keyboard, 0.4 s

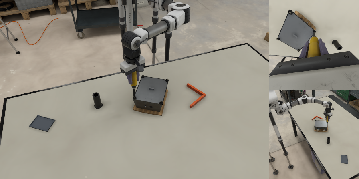R -31 727 775, 0 100 0, -80 0 -61, 30. Base. Camera 954, -3 72 70, 100 4 0

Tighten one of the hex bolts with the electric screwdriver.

> x10
